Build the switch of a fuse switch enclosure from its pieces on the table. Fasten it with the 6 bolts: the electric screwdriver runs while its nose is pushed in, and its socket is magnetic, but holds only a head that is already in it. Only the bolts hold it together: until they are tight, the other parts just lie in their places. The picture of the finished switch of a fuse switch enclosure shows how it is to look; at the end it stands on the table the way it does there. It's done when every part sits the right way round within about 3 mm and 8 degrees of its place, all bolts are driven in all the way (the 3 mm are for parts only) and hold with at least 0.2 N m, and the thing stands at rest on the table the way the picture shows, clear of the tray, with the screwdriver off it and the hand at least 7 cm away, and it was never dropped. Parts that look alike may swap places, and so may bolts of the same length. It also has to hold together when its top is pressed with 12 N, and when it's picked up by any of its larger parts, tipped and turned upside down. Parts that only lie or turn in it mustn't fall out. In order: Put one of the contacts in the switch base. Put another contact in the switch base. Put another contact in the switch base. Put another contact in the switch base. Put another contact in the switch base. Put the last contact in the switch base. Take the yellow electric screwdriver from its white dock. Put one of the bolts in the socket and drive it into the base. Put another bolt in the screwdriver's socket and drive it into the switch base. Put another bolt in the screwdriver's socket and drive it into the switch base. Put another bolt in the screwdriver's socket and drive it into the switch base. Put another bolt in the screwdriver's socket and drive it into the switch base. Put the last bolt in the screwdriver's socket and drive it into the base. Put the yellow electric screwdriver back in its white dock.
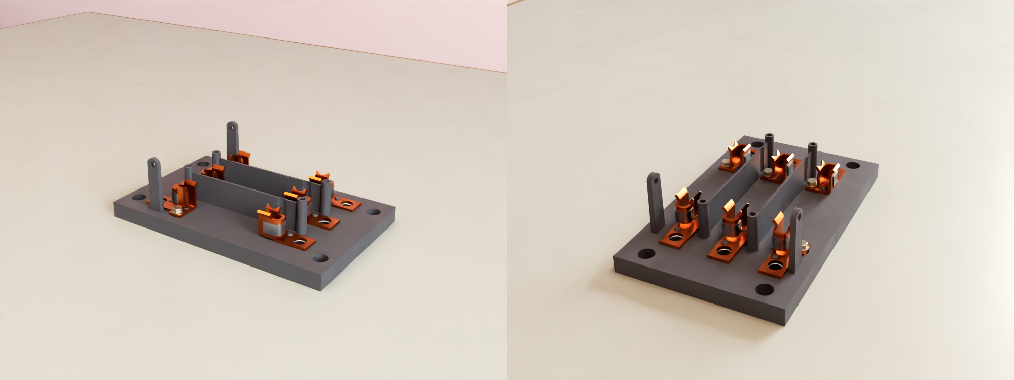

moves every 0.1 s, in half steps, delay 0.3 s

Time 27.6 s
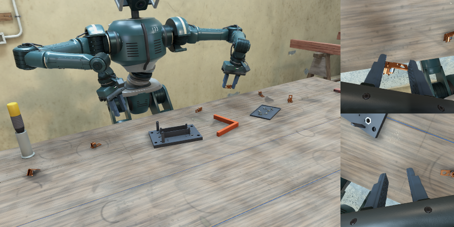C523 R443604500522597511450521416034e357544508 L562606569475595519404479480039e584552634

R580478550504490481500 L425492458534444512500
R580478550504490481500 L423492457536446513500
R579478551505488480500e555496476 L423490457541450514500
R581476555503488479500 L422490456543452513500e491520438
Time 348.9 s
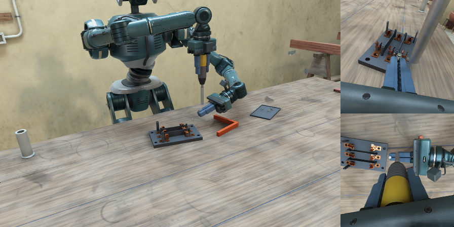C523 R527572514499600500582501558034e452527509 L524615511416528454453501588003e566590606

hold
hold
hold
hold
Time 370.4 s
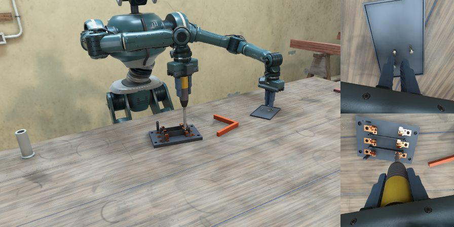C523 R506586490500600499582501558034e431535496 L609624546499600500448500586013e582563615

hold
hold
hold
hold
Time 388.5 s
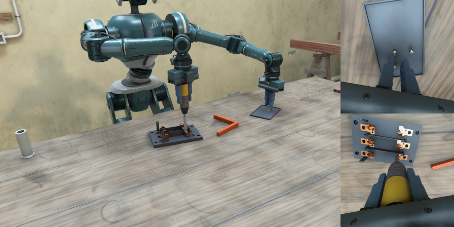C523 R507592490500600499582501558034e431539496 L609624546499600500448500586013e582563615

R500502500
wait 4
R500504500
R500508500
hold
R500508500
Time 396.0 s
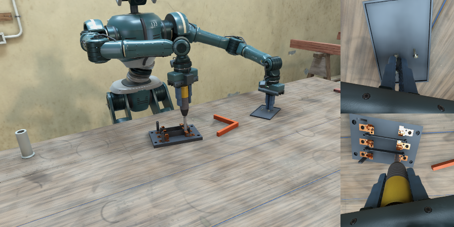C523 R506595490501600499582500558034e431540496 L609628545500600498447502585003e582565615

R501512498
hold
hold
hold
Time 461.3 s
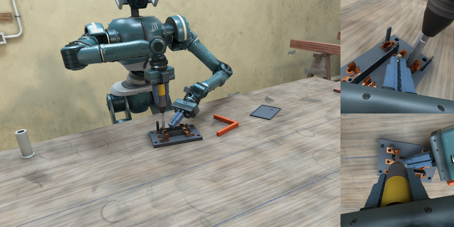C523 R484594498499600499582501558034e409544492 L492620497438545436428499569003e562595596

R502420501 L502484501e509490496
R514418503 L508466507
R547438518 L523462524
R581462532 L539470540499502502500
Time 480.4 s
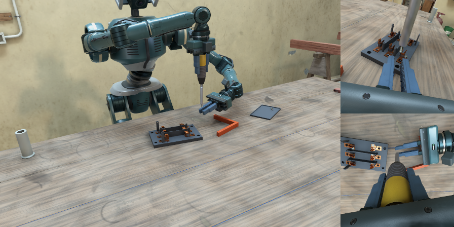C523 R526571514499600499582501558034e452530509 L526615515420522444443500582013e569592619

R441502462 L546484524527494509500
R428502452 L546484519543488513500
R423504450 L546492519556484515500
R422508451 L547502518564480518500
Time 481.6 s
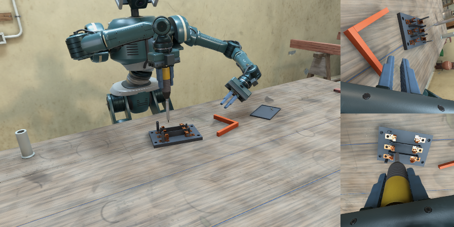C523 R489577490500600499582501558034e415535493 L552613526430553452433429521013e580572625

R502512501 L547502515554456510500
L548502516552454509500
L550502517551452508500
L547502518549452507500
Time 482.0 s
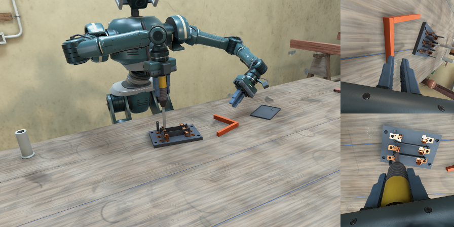C523 R486584488499600500582501558034e411539492 L563614529438566457441425470013e582566625

L547502518547450506500
L550504517545446505500
L553504516544444504500
L551504515542444503500
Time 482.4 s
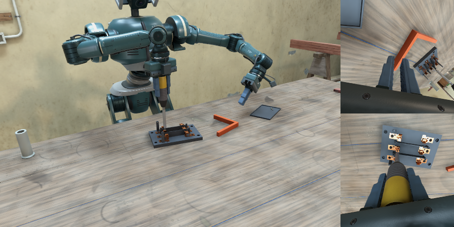C523 R486584488499600499582501558034e411539492 L573614532448578464463442428013e583562624

L548504516538444501500
L547504518538442498500
L547500518536440497500
L547502518534440496500
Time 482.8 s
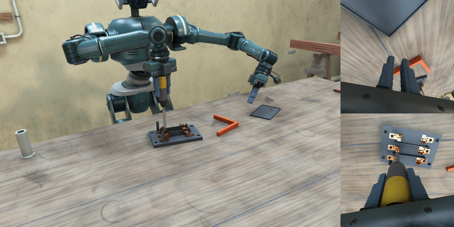C523 R486583488499600499582501558034e411539492 L584615535459587472499469405013e584560622

L547502518531438494500
L547500518529438493500
L550500517527438492500
L551500515526436490500
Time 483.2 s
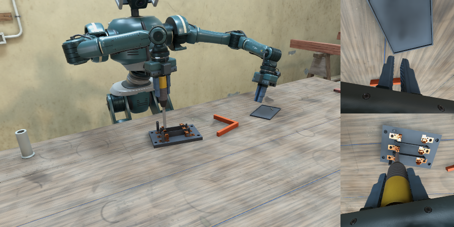C523 R486583488499600499582501558034e411539492 L594615539472594480542493409013e584558621

L548500516523434488500
L547504515520436486500
R499498502 L543516513518436485500
L534528510514446487500
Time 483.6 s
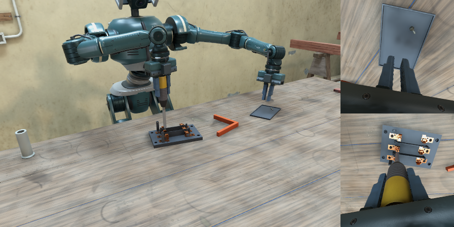C523 R486583488499600499582501558034e411539492 L605615542486598490578505438013e585557618

L519536506509462492500
R500498500 L506534501506478494500
L502518501502490497500
hold
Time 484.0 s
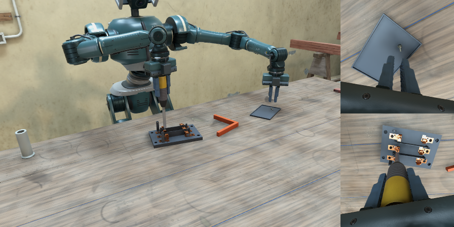C523 R486584488499600499582501558034e411539492 L613620545498600498597502477013e585558615

L499500502
hold
L500500500
hold
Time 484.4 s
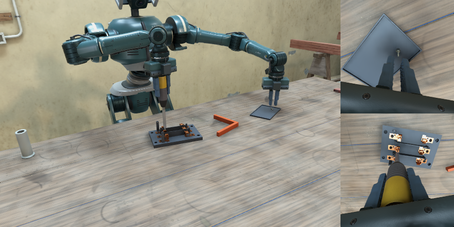C523 R486584488499600499582501558034e411539492 L613623545500600500599500484013e584559614

hold
hold
hold
hold
hold
hold
R500498500
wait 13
R500500500
R502508501
R503520502
R503526502
R502524501
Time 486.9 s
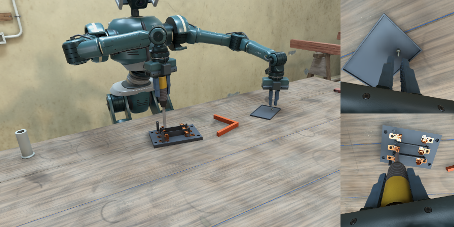C523 R486584488499600499582501558034e411539492 L613623545500600500599500484013e584559614

R500514500
hold
hold
hold
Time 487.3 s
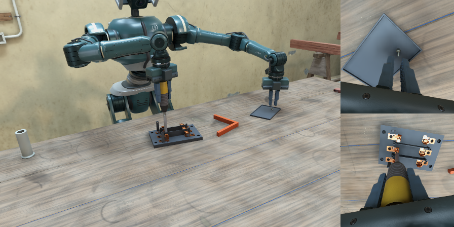C523 R487589489499600500582501558034e411542492 L613623545500600500599500484013e584559614

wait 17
R499500502
hold
R497502501
R497502501
R497502501
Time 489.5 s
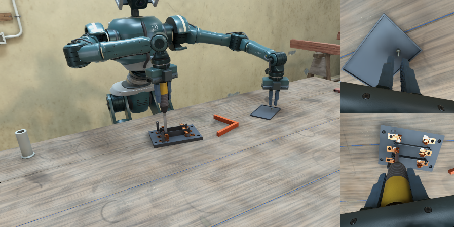C523 R487590489499600499582501558034e411542492 L613623545500600500599500484013e584559614

hold
R500500500
hold
hold
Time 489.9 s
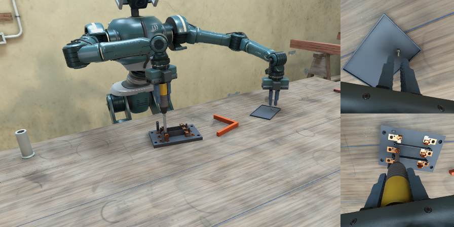C523 R486590489499600499582501558034e411542492 L613623545500600500599500484013e584559614

hold
hold
R500500500
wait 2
R500500500
hold
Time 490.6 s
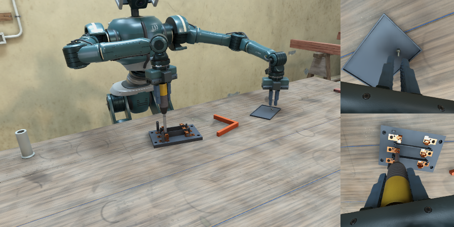C523 R486591489499600499582501558034e411543492 L613623545500600500599500484013e584559614

hold
R500500500
hold
R499500502
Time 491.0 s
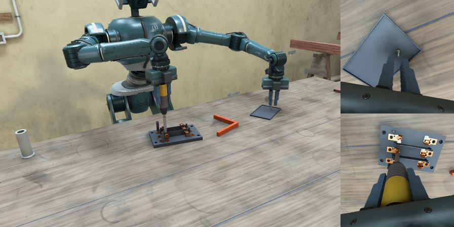C523 R486591488499600499582501558034e411543492 L613623545500600500599500484013e584559614

R499500502
hold
R500500500
hold
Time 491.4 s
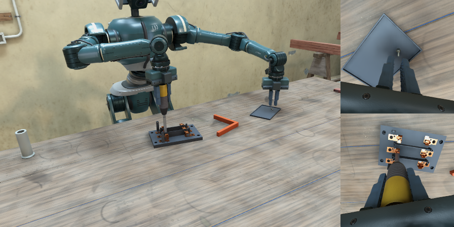C523 R486592489500600499582501558034e411543492 L613623545500600500599500484013e584559614

R500500500
hold
R500500500
hold
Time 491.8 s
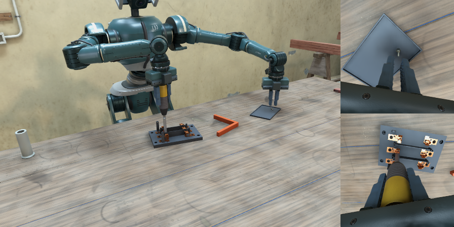C523 R486592489500600499582501558034e411543492 L613623545500600500599500484013e584559614

R500500500
hold
hold
R500502500
hold
hold
hold
R499500502
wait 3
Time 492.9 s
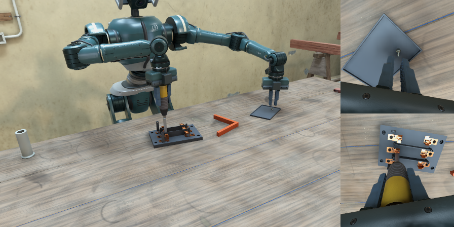C523 R487592488500600499582501558034e411544492 L613623545500600500599500484013e584559614

hold
R500502500
R500504500
R500508500
hold
R500508500
hold
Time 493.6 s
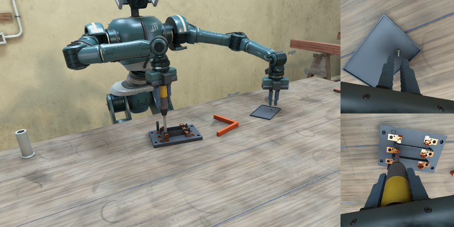C523 R486593489500600499582501558034e411544492 L613623545500600500599500484013e584559614

R500508500
hold
R500508500
hold
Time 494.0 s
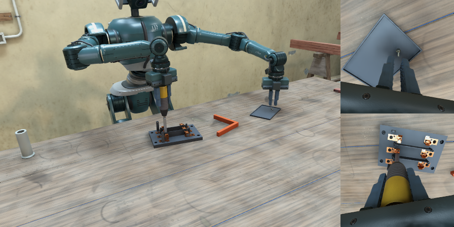C523 R486593489500600499582501558034e411544492 L613623545500600500599500484013e584559614

hold
hold
hold
R500508500e498514499
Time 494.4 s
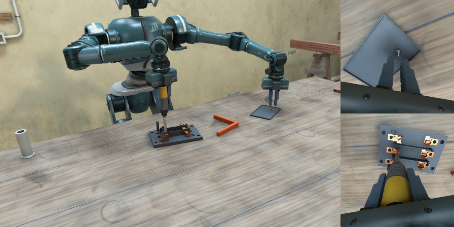C523 R487593489500600499582501558034e411544492 L613623545500600500599500484013e584559614

Le502494501
R500508500
hold
hold
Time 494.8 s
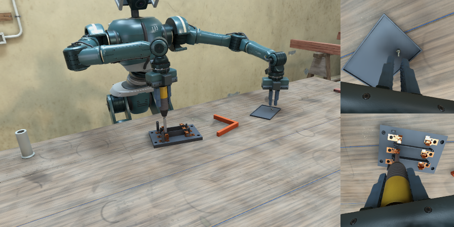C523 R486594489500600499582501558034e411545492 L613623545500600500599500484013e584560614

R500508500
hold
hold
R500510500
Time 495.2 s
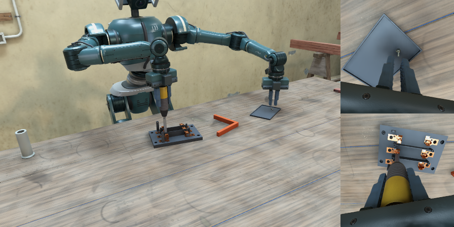C523 R487594489499600499582501558034e411545492 L613623545500600500599500484013e585559614

hold
hold
hold
R500510500
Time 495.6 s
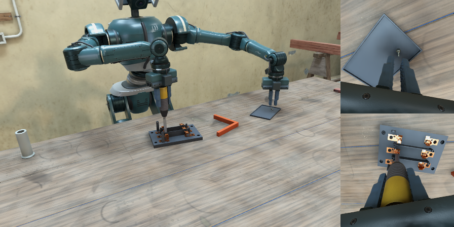C523 R487594489500600499582501558034e411545492 L613623545500600500599500484013e585559614

hold
hold
hold
hold
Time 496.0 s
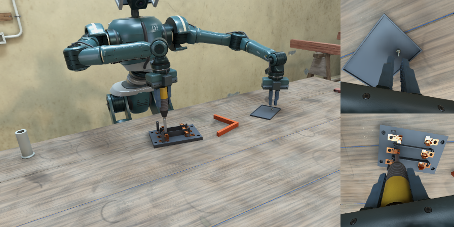C523 R487594489500600499582501558034e411545492 L613623545500600500599500484013e585559614

hold
R500510500
hold
hold
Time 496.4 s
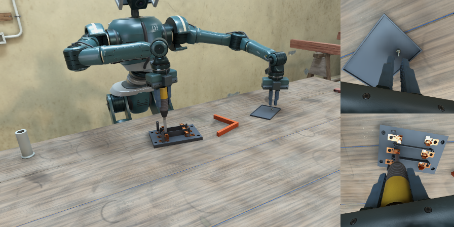C523 R487594489499600499582501558034e411545492 L613623545500600500599500484013e585559614

hold
hold
R500510500
hold
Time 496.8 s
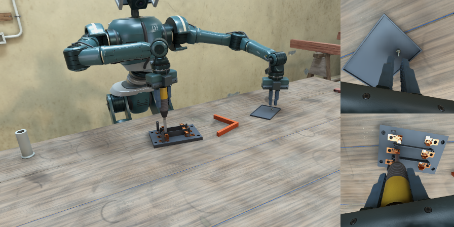C523 R487594489499600499582501558034e411545492 L613623545500600500599500484013e585559614

hold
hold
hold
hold
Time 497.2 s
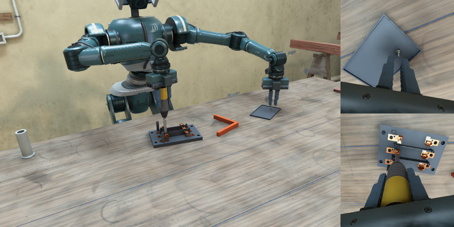C523 R487595489499600499581501558034e411545492 L613623545500600500599500484013e585559614

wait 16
L500504500500500500503
L498514499500502500500
L497526498500506500495
L499530497
L502524497500504500500
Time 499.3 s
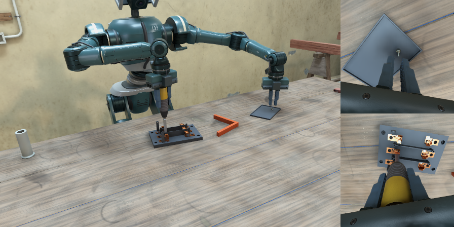C523 R487595489499600499582501558034e411545492 L613623545500600500599500484015e584559614

L502518497500502500500
L501516498
hold
hold
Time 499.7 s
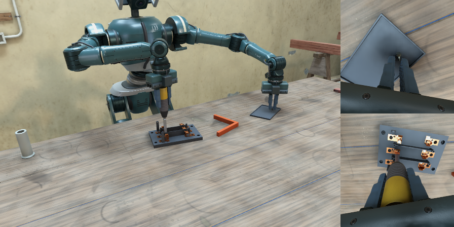C523 R487595489499600499582501558034e411545492 L613628545500600500598500480010e584561613

L500502500500500500490
hold
hold
hold
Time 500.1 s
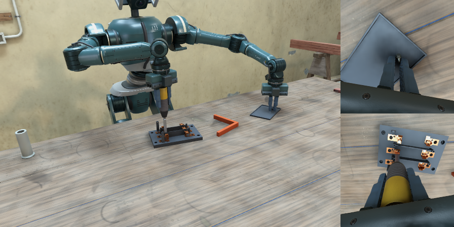C523 R486595489500600499582501558034e411545492 L613630545500600500598500480010e584561612

hold
hold
hold
R500510500
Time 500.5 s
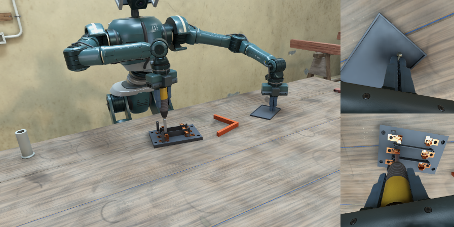C523 R487595489500600499582501558034e411545492 L613630545500600500598500480002e584561612

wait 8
L500502500500500500514
L500502500500500500505
hold
L503500502
L504500505
hold
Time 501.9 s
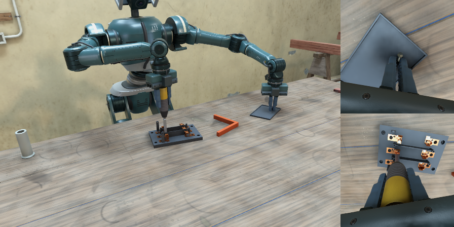C523 R486595489500600499582501558034e411545492 L613630545500600499598500480005e584561613

L499502502
L500504500
hold
hold
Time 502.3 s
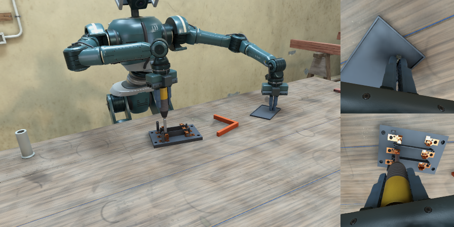C523 R487595489499600499582501558034e411545492 L614630546500600500598500480005e584561613

L500502500500500500495
hold
hold
hold
hold
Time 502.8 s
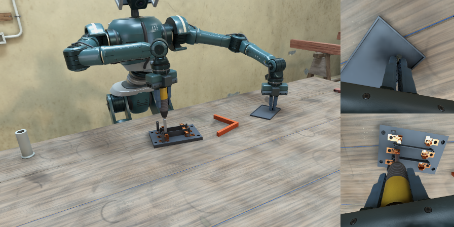C523 R487595489499600499582501558034e411545492 L614630546500600499598500480003e584561614

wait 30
L501498498
L500476500
L498450499499504502500
L492430498498516503500
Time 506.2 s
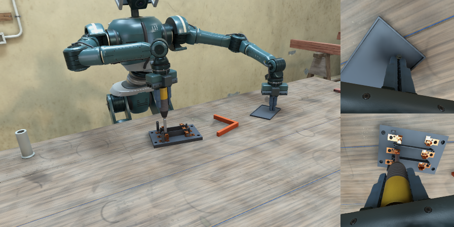C523 R486595489500600499582501558034e411545492 L613630546500600499598500480003e584561614

L482428495496532507500
L465450485491548511500
L450476479489558512500
L439492477485564510500
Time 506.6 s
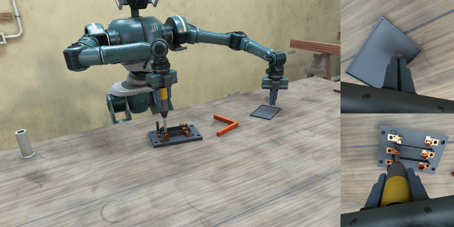C523 R487595489499600499582501558034e411545492 L613621546499600498597501475003e585558615

L435496477482566511500
L436496475481564510500
L439496475479562509500
L439496475477562508500
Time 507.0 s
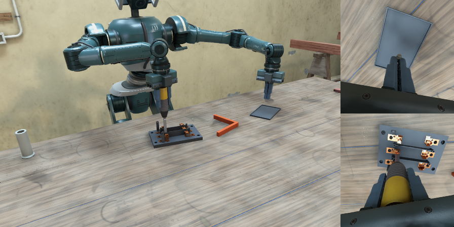C523 R487595489499600499582501558034e411545492 L603614542490599492579504439003e585556617

L439496475475562507500
L436496475475562504500
L434496474471562502500
L435498473469560501500
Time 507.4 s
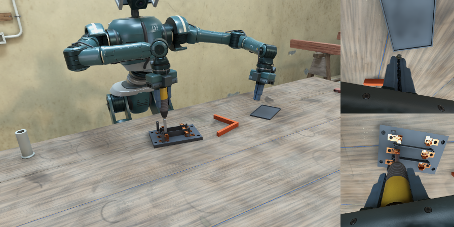C523 R487595489499600499582501558034e411545492 L589612537478596485542495409003e585558618

L438498472469560501500
L437496474468560500500e498506495
L438496476466558499500
L439496477463556497500
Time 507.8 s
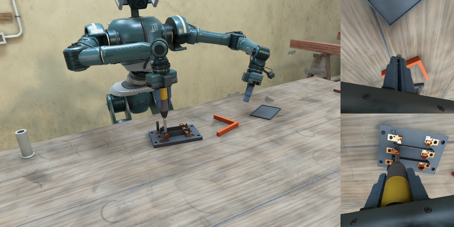C523 R487595489500600499582501558034e411545492 L575612532468592478498476403003e584559618

L438498476461556496500
L436496475461554496500
L434494474459552495500
L435494473458552493500
